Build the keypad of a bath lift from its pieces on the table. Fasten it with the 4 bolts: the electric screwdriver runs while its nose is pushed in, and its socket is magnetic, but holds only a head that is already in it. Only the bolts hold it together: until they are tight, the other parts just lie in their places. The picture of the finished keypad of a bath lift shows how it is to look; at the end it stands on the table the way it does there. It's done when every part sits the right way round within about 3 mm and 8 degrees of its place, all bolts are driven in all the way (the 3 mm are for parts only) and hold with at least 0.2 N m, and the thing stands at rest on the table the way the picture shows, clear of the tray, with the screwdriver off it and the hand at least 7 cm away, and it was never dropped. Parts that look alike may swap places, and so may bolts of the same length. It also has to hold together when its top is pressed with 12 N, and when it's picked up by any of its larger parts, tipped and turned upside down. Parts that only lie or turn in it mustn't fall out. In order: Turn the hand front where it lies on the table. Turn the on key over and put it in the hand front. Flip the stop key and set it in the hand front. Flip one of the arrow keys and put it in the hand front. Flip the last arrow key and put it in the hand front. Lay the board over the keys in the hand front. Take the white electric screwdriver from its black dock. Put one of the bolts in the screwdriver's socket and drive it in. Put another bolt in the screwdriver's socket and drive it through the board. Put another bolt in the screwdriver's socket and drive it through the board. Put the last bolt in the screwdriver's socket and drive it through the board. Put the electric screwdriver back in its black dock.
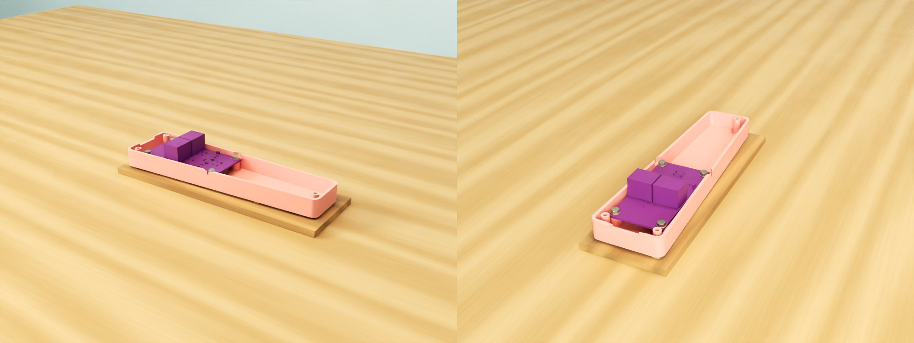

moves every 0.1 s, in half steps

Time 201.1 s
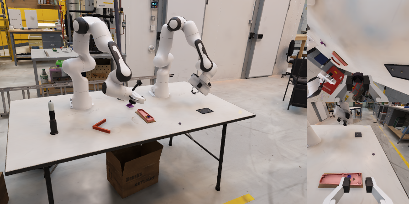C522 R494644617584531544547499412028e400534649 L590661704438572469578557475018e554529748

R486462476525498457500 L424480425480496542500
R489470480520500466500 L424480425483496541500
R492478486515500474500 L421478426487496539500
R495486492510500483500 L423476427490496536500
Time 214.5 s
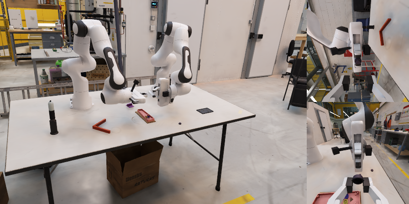C522 R496638616589507546546501411018e402538643 L510637622412504453505600500029e551540717

R486540512475504539500 L563524511496510463500
R501548526470504547500 L562534504494512450500
R509550533467506552500 L561536499491514444500
R510552531466506554500 L557538498492514442500
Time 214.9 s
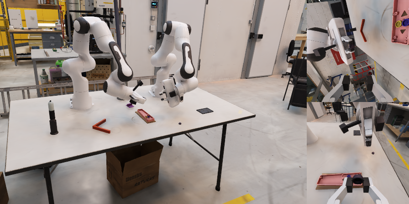C522 R495647619583539540544497410018e401534651 L522643623413528459533594494029e550538720

R509552533466504554500 L557536498493514440500
R509550533466504554500 L557536501495516441500
R509550533466504554500 L559536502497520442500
R509548533467504552500 L557536501497522445500
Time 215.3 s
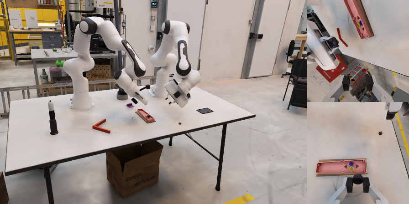C522 R496658626562575525544493410018e405534657 L534651624427560467567573485029e547537721

R508544530470504547500 L552532498499522451500
R508538526473504542500e542516534 L547530500500520456500
R506540525475502539500e545518550 L547530500501520459500
R508544526474502536500e551524567 L547530500502524457500
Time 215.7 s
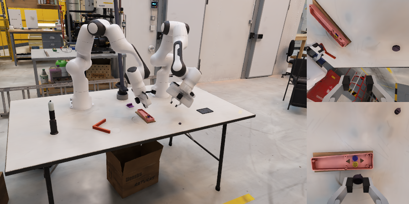C522 R497668631532595506545491411018e414538664 L546658624448583478584545471029e546537719

R507548527474502536500 L549532499506528455500
R507548527478500533500 L554534499508530451500
R504546521481500528500 L558538499508530451500
R503538515486500520500 L558536499507530453500
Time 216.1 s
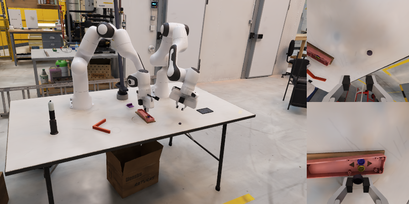C522 R498677636510599492546488412018e424544678 L558665624475596491587518454029e545540715

R501526510491500511500 L555532497506528457500
R501512503496500507500 L550532497507524465500
L545530499507518472500
R500500500500500500500 L533524499507512481500
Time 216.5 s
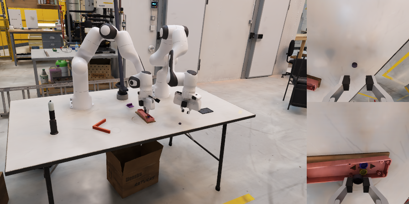C522 R498680637505599489547488413018e427547682 L568671624497600499581502441029e544543709

L521516501504508489500
R500500500 L509508501
hold
hold
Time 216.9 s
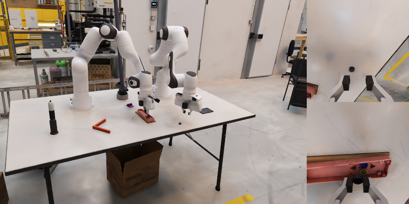C522 R498680637506599489547488413018e427547682 L570672624500600500579500439029e544545708

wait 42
R500502500
R501512503
R500522504497500501500
R496524507
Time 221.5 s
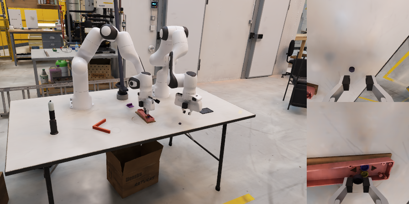C522 R498682637506599488547487413018e429549682 L570672624500600500579500439029e544545708

R496520507
R498516503
R500512500
R500508500
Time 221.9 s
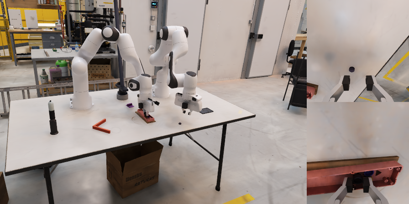C522 R498685638506599488547487413018e430551682 L570672624500600500579500439029e544545708

R500506500
R500504500
hold
R499500502
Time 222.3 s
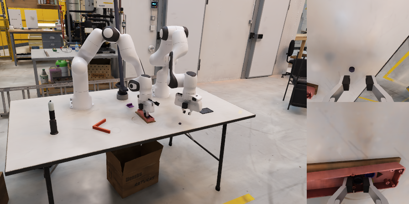C522 R498686638506599488547487413018e431551682 L570672624500600500579500439029e544545708

R498502503
R497502505
R495502504
hold
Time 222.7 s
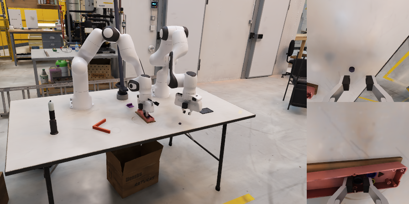C522 R497687639506599488547487413018e431551682 L570672624500600500579500439029e544545708

R499502502
hold
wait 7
R499502502498500499500
hold
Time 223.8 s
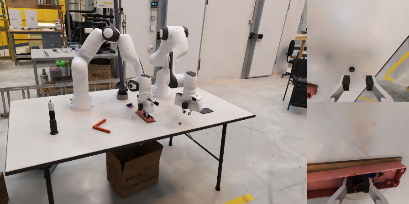C522 R497687639506599487547486413018e431551683 L570672624500600500579500439029e544545708

R499502502499500502514
R500502500501500503507
hold
R501500498
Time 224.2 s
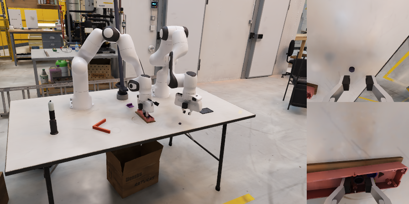C522 R497687639505599487547486413025e431551683 L570672624500600500579500439029e544545708

hold
hold
hold
hold
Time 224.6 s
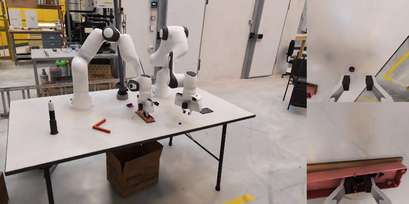C522 R497687639505599487547486413025e431551683 L570672624500600500579500439029e544545708

R500496500
R499486502503500499500
R502472501506500501500
R502462497513500505500
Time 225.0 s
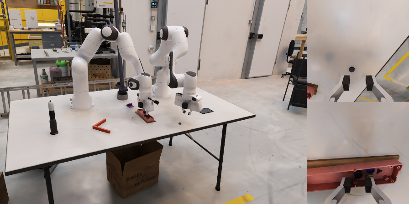C522 R497684639505599489547488413025e429549682 L570672624500600500579500439029e544545708

R503460495518500508500
R503466495517500507500
R503478499511500504500
R501490498
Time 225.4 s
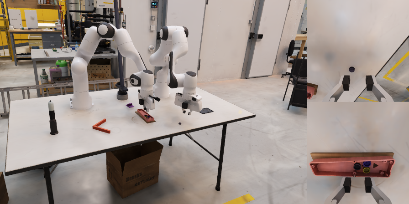C522 R498677638500600500547500412025e425545678 L570672624500600500579500439029e544545708

hold
hold
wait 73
L493492496
L483480493
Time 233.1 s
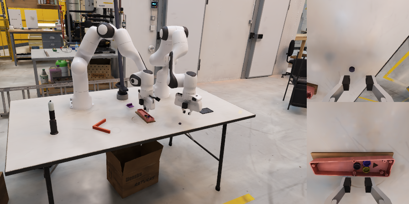C522 R498677638500600500547500412025e425545677 L569672624500600500579500439029e544545708

L466480482
L451490476
L450512478
L467530485
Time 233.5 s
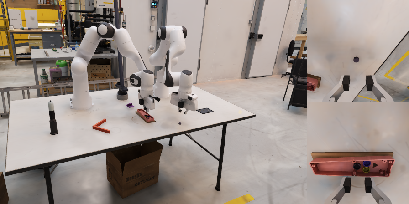C522 R498677638500600500547500412025e425545677 L561670619500600500579500439029e541545707

L485536494
L493528496
L498514499
hold
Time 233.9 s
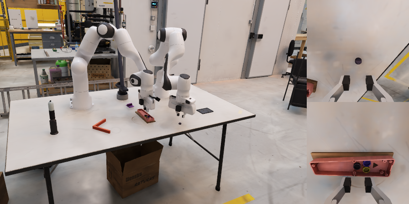C522 R498677638500600500547500412025e425545677 L558676619500600500579500439029e540548704

L500500500
hold
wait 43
L500506500500500500503
L500522500500502500500
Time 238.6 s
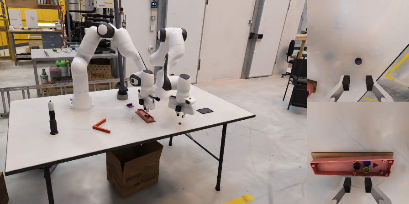C522 R498677638500600500547500412025e425545677 L558676618500600500579500439029e541548703

L499538502500504500500
L499548502500504500497
L498546499498504499500
L500536500
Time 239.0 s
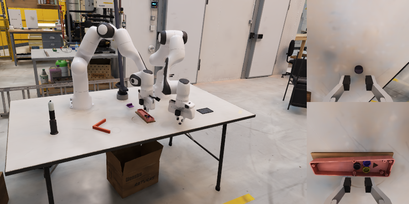C522 R498677638500600500547500412025e425545677 L558684619500600500578500437028e542553699

L501524498
L501514498
L500510500
L500504500
